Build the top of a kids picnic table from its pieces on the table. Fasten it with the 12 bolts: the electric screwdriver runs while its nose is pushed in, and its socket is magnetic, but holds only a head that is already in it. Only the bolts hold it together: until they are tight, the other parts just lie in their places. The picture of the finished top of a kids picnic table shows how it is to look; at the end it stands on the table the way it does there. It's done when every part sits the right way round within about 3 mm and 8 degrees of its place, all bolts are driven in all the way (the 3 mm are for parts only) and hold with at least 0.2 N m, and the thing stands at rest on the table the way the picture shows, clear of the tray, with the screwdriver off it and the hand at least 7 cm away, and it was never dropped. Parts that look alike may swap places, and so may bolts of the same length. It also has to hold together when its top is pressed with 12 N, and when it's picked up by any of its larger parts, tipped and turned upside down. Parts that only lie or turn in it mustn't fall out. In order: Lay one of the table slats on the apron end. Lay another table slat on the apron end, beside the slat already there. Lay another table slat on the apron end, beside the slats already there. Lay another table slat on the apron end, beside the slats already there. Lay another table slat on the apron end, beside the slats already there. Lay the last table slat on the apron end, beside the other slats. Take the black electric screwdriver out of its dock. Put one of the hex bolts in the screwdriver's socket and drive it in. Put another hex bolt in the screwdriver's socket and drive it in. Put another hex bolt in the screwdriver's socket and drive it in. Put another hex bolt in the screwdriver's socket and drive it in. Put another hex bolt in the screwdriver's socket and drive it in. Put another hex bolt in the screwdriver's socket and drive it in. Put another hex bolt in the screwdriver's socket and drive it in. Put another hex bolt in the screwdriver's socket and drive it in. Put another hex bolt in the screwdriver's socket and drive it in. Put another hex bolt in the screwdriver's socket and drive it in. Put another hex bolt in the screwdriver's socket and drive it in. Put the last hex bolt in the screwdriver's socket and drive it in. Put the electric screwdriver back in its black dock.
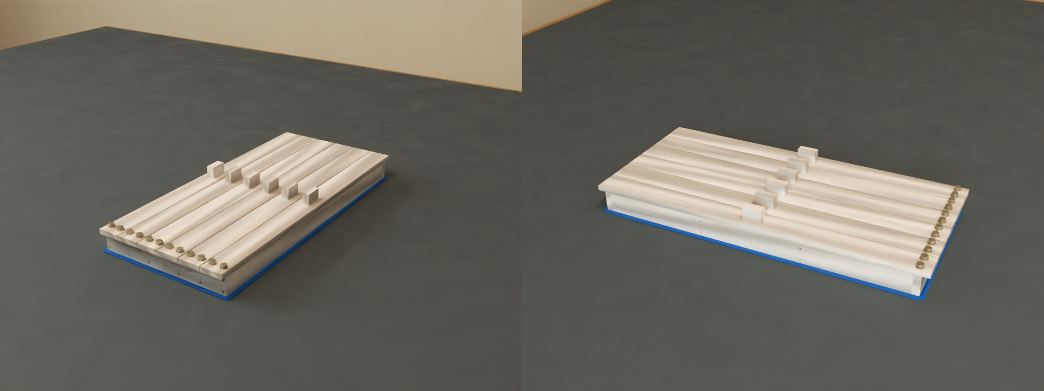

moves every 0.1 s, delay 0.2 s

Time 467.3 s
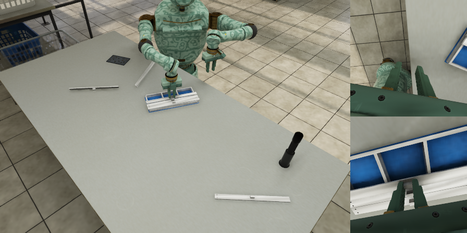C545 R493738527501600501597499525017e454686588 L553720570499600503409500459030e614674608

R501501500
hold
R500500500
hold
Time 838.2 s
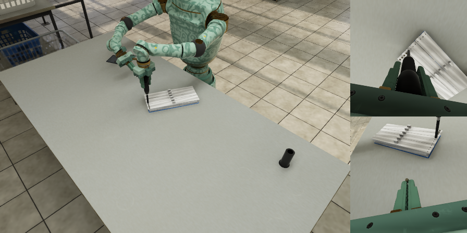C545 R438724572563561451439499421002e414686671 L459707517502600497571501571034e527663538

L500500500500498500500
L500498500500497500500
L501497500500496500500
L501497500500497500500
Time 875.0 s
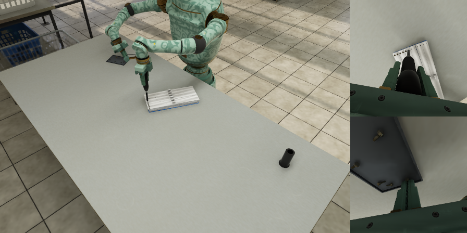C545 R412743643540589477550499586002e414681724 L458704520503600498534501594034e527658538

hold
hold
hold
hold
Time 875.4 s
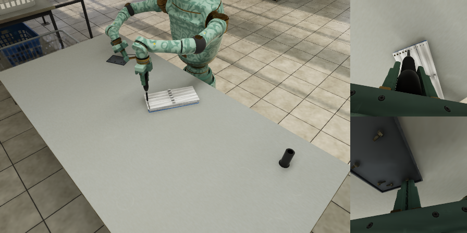C545 R412743643540589477550499586002e414681724 L458704520503600498534501594034e527658538

hold
hold
hold
hold
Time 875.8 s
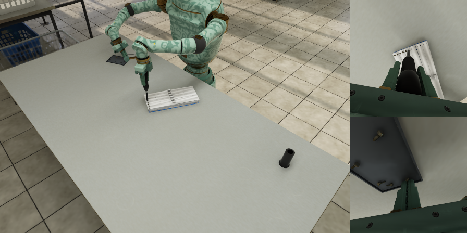C545 R412743643540589477550499586002e414681724 L458704520503600498534501594034e527658538

hold
hold
hold
R501499500
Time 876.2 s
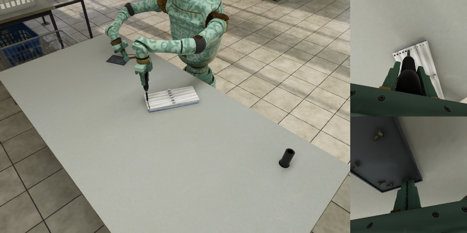C545 R412743643540589477551499586002e414681724 L458704520503600498534501594034e527658538

R501497501 L501499501
R500494501 L501500501
R500488500500499501500 L501501501
R501484498500498501500 L500501501
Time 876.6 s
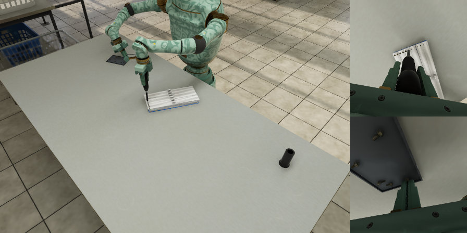C545 R412743643540589477551499586002e414681724 L458704520503600498534501594034e527658538

R503483495501493503500 L501501501
R504484491502486506500
R506489486503479509500 L501501500
R506494482503474512500 L501502500
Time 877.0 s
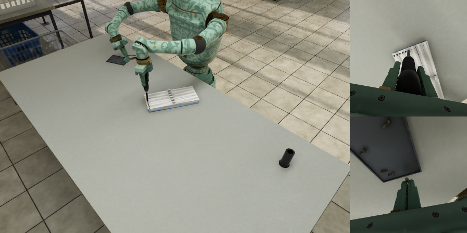C545 R412737642539590481544500590002e413679723 L458705520503600498534501594034e528658538

R506497479502470514500e490492463 L501503500
R506497477501468515500 L501505500
R506496476500468516500 L500505500
R507496476498469515500
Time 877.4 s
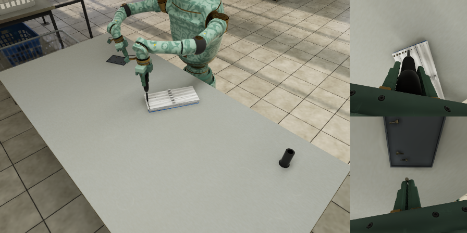C545 R415734634526597497505501600002e409677710 L458705520503600498534501594034e528659538

R506496475496468514500
R506496474494468514500
R506496473492468513500
R506496472491469512500
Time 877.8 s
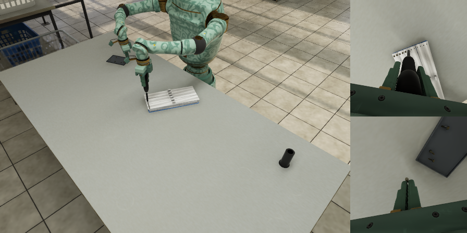C545 R417733622501600500453501588002e407673694 L458706520503600498534501594034e527659538

R507495471490469510500 L501504500
R509495469488468509500
R510496468486467508500 L501504500
R510496469485466507500
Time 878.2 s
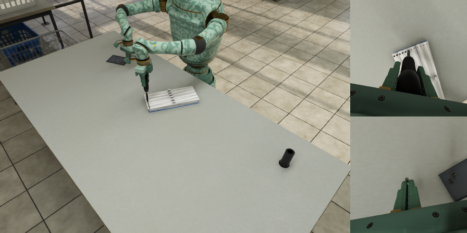C545 R419731612490598486422501562002e407672689 L458706520503600498534501594034e528659538

R511495470485467505500 L500504500
R511495472485469503500
R512495473485469500500 L501504500
R513494472484468498500
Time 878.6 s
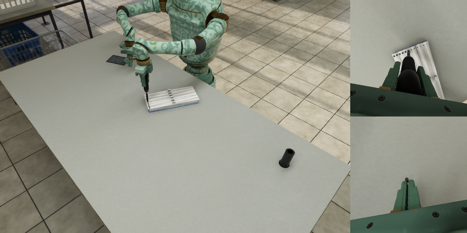C545 R424729597495591459401500512002e407675688 L458706520503600498534501594034e527659538

R514494472484468497500 L501504499
R514495474485469495500
R514495475486469493500
R515493475486468492500 L501504500
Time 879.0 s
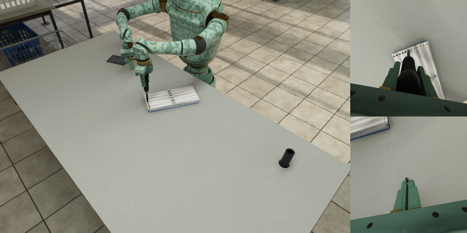C545 R429728586517581445405500470002e408678688 L458706520503600498534501594034e528659538

R515493477488470491500 L501505500
R513494481490475492500
R509495486492482494500
R506497491494487496500
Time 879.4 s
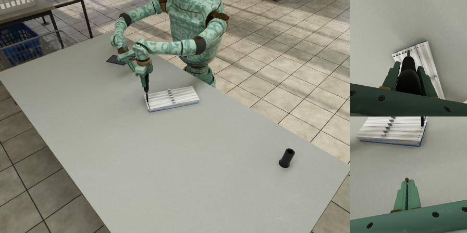C545 R436725575554566447430501429002e412684676 L458707520503600498534501594034e528659538

R503498496497493498500 L501505500
hold
R500500500
hold
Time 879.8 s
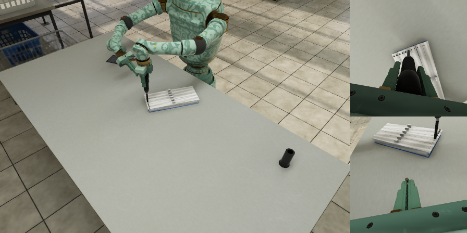C545 R438724573563561451439499421002e414685671 L458707520503600498534501594034e528659538

hold
hold
hold
hold
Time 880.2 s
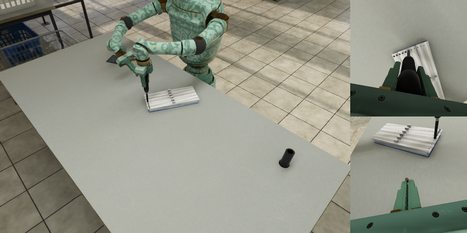C545 R438724573563561451439499421002e414685671 L458707520503600498534501594034e528659538

hold
hold
hold
hold
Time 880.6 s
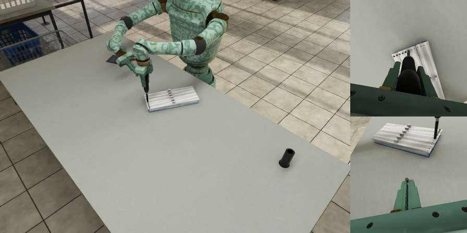C545 R438724573563561451439499421002e414685671 L458707520503600498534501594034e528660538

hold
hold
hold
hold
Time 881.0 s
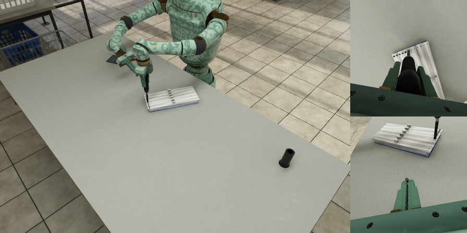C545 R438724573562561451439499421002e414685671 L458707520503600498534501594034e528660538

hold
hold
hold
hold
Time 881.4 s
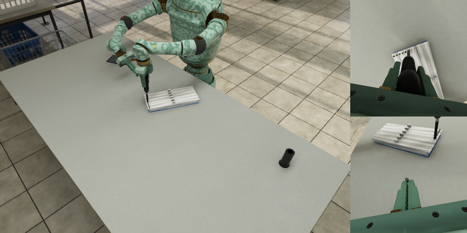C545 R438724573562561451439499421002e414685671 L458707520503600498534501594034e528659538

hold
hold
hold
L500503500
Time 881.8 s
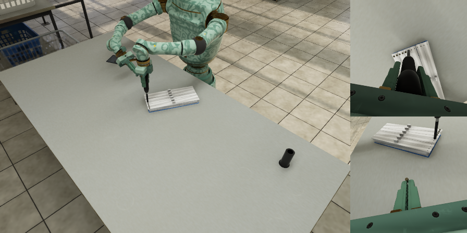C545 R438724573562561451439499421002e414685671 L458707520503600498534501594034e528660538

L500501500500499500500
L500499500500497500500
L500498500500496500500
L501498500500497500500
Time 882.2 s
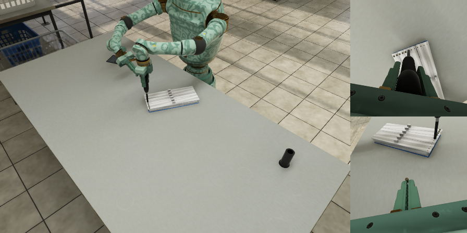C545 R438724573562561451439499421002e414685671 L458707520503600498533501594034e528659538

L501497501500498500500
L501495501
L500493501
L500492501
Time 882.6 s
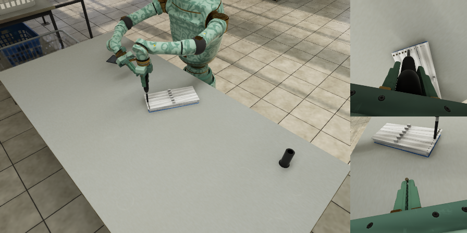C545 R438724573563561451439499421002e414685671 L458706520503600499529500596034e528659538

L501491500
L501489500
L501485501
L500483502
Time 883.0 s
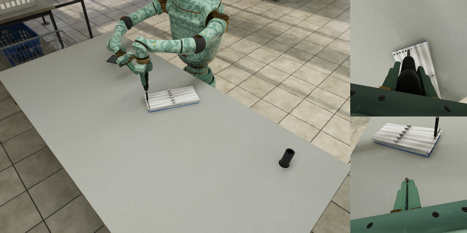C545 R438724573563561451439499421002e414685671 L458703520503600498529500596034e527657538

L501488501
L501495501
hold
hold
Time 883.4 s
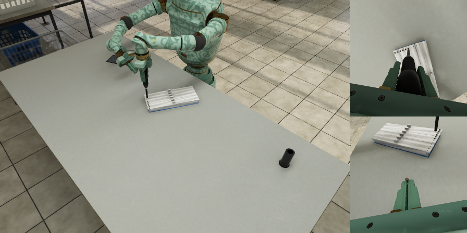C545 R438724573563561451439499421002e414685671 L458698520503600499529500596034e527654538

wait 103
L500497501
L500494502
L498491508500501500500
L495488517500503500500
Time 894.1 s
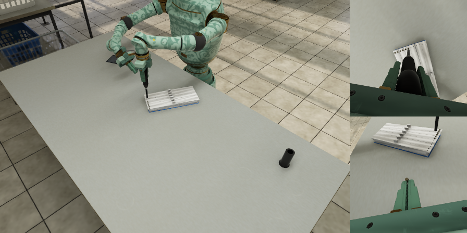C545 R438724573563561451439499421002e414685671 L458698520503600499529500596034e527654539

L490486527500505500500
L487485535500507500500
L485485541500508500500
L484485544500509500500
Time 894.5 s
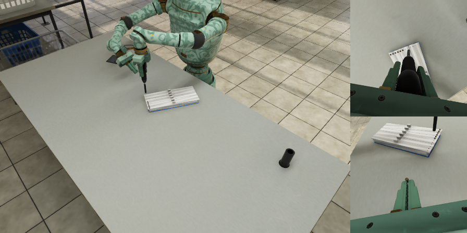C545 R438724573563561451439499421002e414685671 L455694528503600498534500594034e526652540

L484485545500509500500
L485485543501509500500
L485485543501509500500
L484485545500509500500
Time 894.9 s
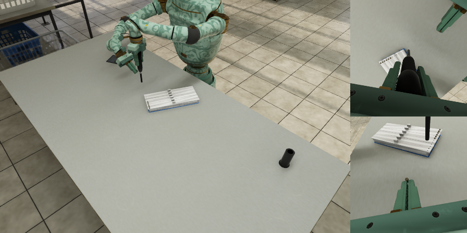C545 R438724573563561451439499421002e414685671 L448688547503600498546501589034e520648544

L485486544500508501500
L486489537500507501500
L489493529500506500500
L492499522500505500500
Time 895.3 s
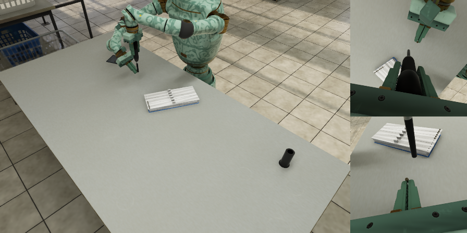C545 R438724573563561451439499421002e414685671 L442682565502600498557501582034e512643552

L495502514
L499503506
L501502502
hold
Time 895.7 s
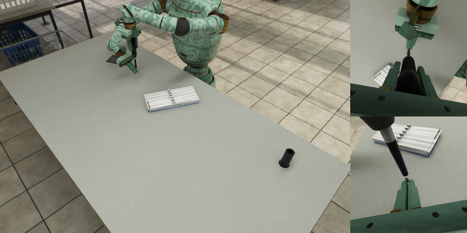C545 R438724573563561451439499421002e414685671 L438683573502600497562501579034e507643557

hold
hold
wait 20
L501500500
L501503500
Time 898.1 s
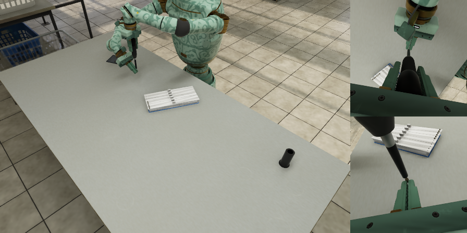C545 R438724573563561451439499421002e414685671 L438683573502600498562500579034e507643557

L501504500
L501504500
R501498501 L501503501
L502502501
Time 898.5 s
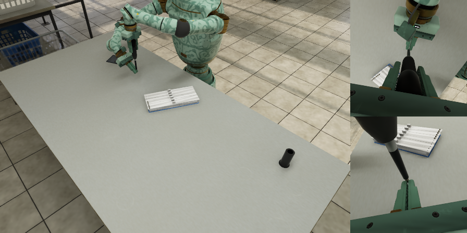C545 R438724573563561451439499421002e414685671 L438685573502600498562501579034e508645556

R500499500 L501501501
L501501501
hold
L500500501
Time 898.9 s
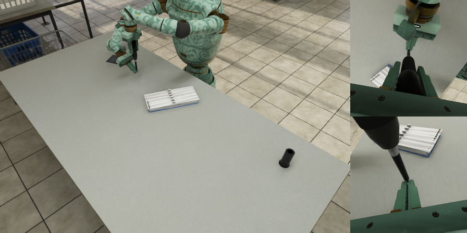C545 R438724573563561451439499421002e414685671 L439687573502600498562500579034e508645556

L500500501
L500501501
L501501500
hold
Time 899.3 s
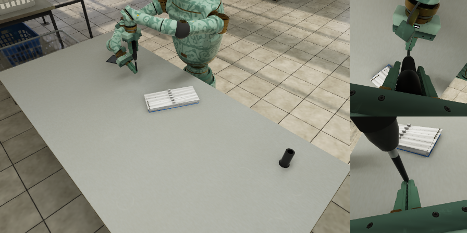C545 R438724573562561451439499421002e414685671 L438687573502600497562500579034e507645556

hold
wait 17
L501499501
L501498501
L501497500
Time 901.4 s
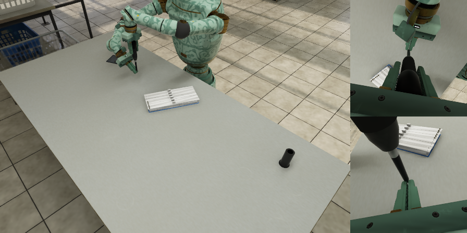C545 R438724573562561451439499421002e414685671 L439687573502600498562500579034e508646556

hold
hold
L501499501
L501500501
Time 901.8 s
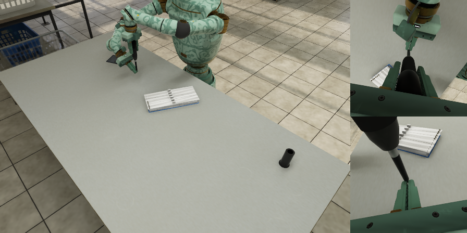C545 R438724573563561451439499421002e414685671 L439687573502600498562501579034e508645556

L501500500
L501500500
hold
L501499501
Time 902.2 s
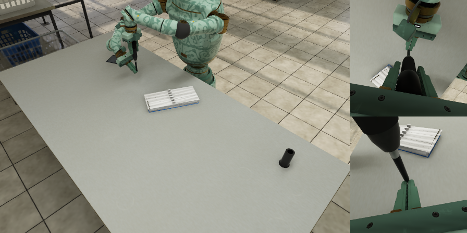C545 R438724573563561451439499421002e414685671 L439687573502600498562501579034e508646556

hold
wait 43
R501499501500500500514
R501499501500500500507
hold
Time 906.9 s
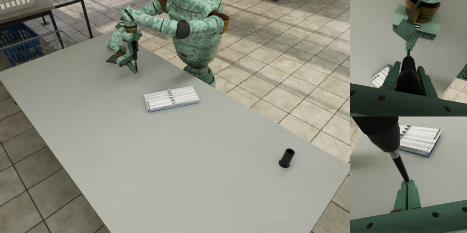C545 R438724573562561451439499421002e414685671 L439687573502600498562501579034e508646556

hold
R500499501
R498497502 L501496500
R495496505500500501500 L501494498
